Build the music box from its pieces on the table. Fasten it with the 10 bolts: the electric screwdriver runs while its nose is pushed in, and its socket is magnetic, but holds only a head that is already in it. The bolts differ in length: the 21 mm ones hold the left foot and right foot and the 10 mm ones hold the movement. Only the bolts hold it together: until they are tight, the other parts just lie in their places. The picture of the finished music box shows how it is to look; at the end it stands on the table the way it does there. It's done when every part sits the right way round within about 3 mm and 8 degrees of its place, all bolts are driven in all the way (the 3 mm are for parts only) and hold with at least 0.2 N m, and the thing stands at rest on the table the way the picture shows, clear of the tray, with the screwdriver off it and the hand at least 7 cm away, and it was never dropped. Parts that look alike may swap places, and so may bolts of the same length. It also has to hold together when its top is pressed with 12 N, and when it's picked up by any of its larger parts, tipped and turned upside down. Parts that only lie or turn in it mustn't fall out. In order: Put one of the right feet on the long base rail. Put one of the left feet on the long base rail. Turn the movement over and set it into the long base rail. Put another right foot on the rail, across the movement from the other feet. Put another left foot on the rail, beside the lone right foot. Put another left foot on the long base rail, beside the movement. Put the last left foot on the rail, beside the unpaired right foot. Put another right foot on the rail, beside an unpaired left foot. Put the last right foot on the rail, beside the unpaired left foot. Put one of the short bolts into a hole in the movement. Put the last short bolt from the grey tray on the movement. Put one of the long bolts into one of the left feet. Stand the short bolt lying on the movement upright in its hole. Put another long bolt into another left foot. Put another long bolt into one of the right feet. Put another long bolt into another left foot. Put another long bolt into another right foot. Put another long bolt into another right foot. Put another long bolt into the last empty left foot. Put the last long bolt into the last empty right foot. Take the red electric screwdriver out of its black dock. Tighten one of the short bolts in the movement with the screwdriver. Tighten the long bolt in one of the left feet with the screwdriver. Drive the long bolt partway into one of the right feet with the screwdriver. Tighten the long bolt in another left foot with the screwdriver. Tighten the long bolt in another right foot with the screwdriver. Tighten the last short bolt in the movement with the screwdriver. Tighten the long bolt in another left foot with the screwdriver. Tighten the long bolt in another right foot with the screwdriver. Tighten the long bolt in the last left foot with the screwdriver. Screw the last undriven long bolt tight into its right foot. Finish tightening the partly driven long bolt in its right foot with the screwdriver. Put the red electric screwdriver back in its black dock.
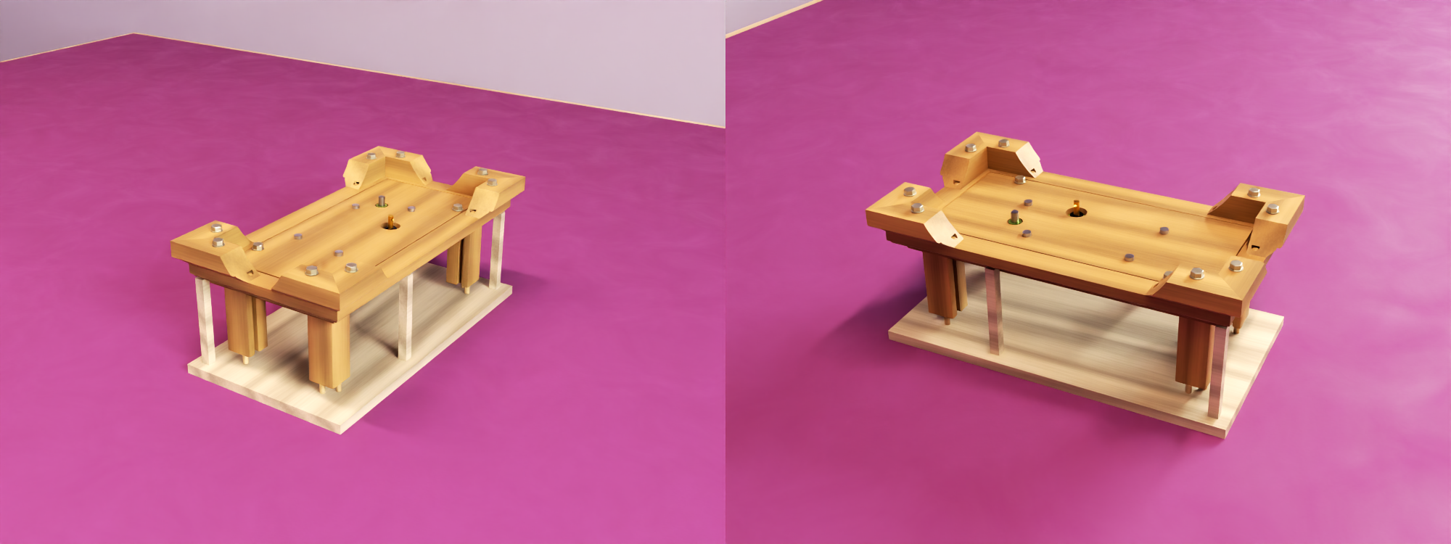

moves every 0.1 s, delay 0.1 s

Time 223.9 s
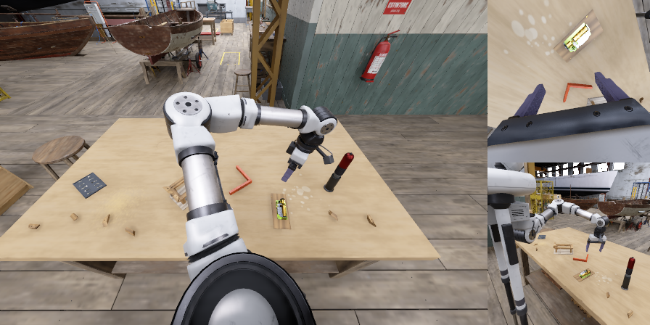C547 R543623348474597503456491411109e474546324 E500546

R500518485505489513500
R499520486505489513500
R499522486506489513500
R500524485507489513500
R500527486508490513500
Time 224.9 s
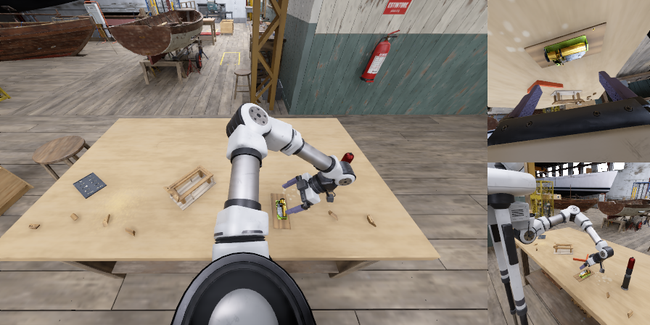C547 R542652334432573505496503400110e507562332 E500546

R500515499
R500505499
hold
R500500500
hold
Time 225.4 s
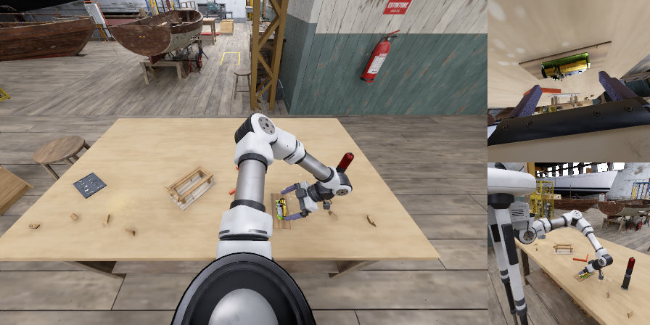C547 R542658333432573506496504400110e508564332 E500546

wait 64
R500503500
R501510501500499501500
R502516502500499502500
R502518501
R500516500500500501460
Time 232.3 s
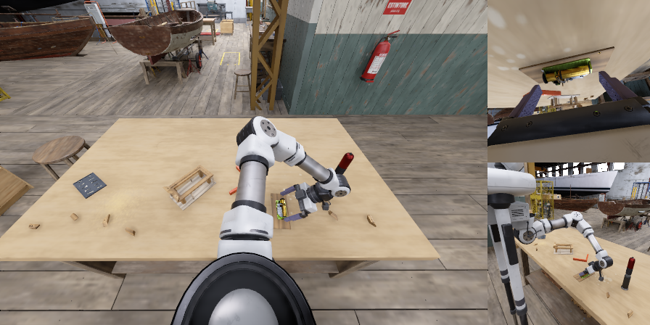C547 R543661334430572505497504400110e510567332 E500546

R500509501500500500460
R500503500500500499460
hold
R500499500500500500500
R500499500500500500460
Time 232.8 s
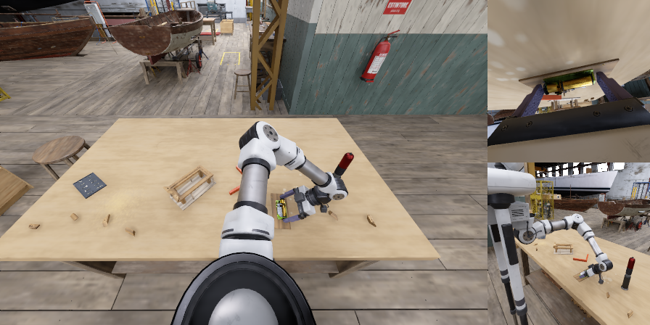C547 R543666334430572505497504400094e511570332 E500546

R500500500500500500490
R500499500500500500490
R500499500500500500490
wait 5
R501500500
hold
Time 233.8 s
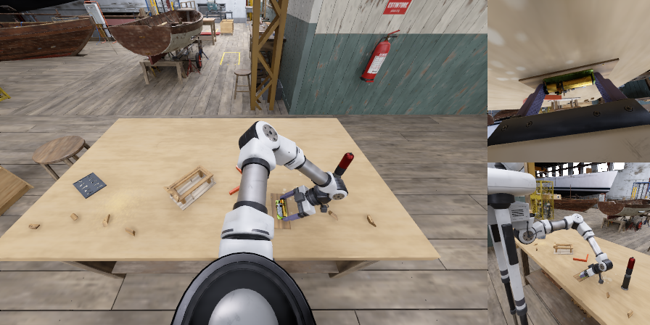C547 R543666334431572505497504400091e510570332 E500546

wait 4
R500499500
R499493500
R499484501
R499471502
R499462502500500501500
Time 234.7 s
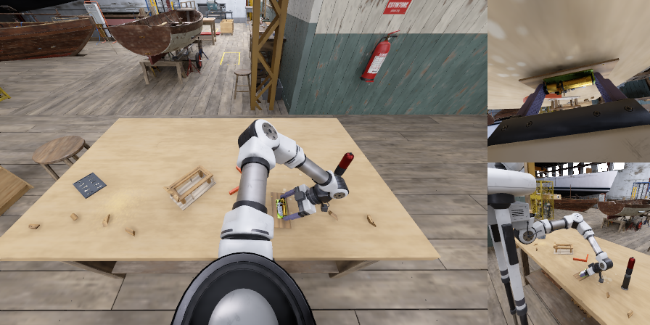C547 R543663334431572505497504400091e510568332 E500546

R498458502501500501500
R496459502502499500500
R495462504507496498500
R495467506512493497500
R495474507514491496500
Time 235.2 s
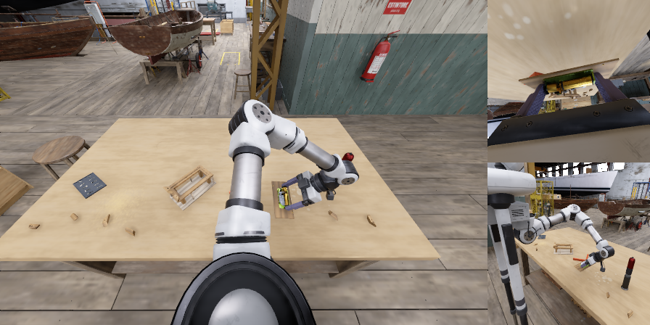C547 R541642336432573507499509400091e504553330 E500546

R496479508515491495500
R495483507516491495500
R494485506516491495500e486488495
R495487506515491494500e481498499
R495489506515490494500
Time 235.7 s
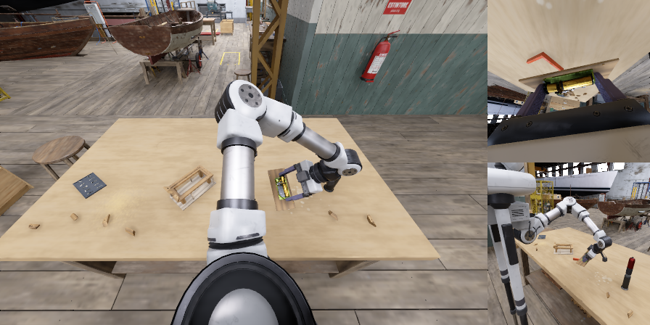C547 R538631339436575517518536408091e497543326 E500546

R495492506515490494500
R495493506514491493500e485497497
R494494507514491492500e480506500
R494495507514491492500
R495496506514490492500
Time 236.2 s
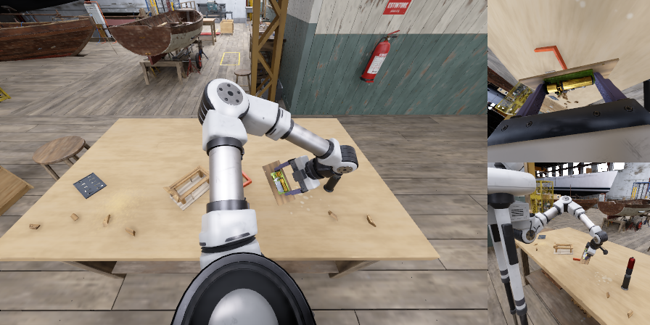C547 R536627343443577527539555426091e488542325 E500546

R496496505514490492500
R495498506514491492500e484508500
R495499507514491492500e481515502
R494500506513490491500
R495500506513490491500
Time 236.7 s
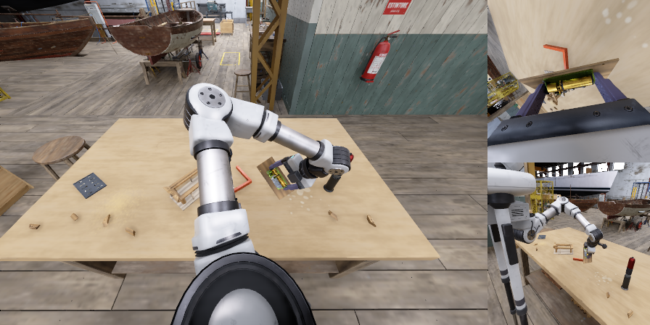C547 R533625346449578537560563450091e480544324 E500546

R496501506513491490500
R495502506513491490500
R495503506513490490500
R495505506513490490500
R495506506512491489500
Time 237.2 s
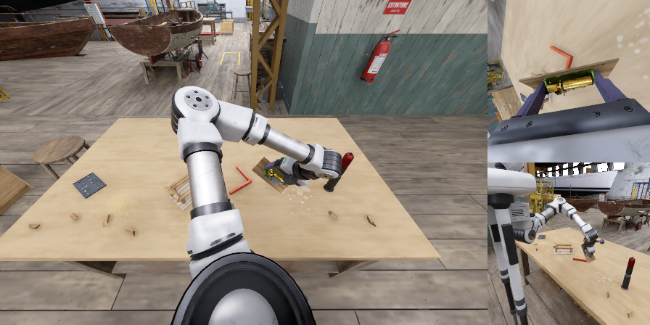C547 R530626349456576548578559478091e474545323 E500546

R495506506512491489500
R496507506512491489500
R497509506512492488500
R496510505511492488500
R494510505511491488500
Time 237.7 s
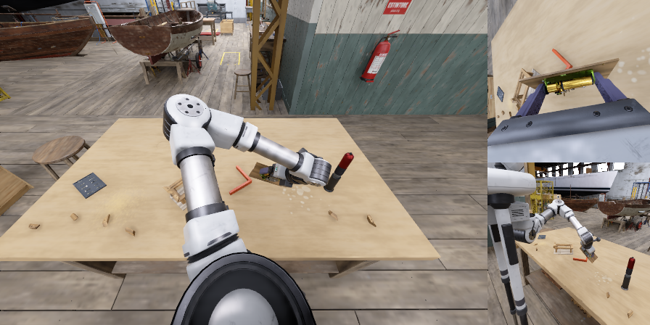C547 R528630353463573557590543504091e468549323 E500546

R495513505511491487500
R496516505511492487500
R497519506511492487500e495515502
R497522506510492487500
R496527505509493488500
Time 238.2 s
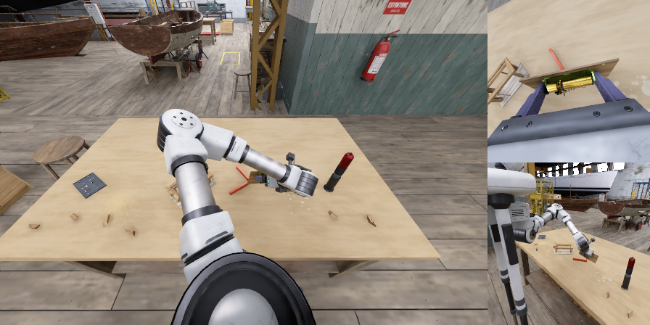C547 R525638356470568566595517526091e463557323 E500546

R494533504508494490500
R496536502e501527505
R498534500
R500524499500500500500
R500514500
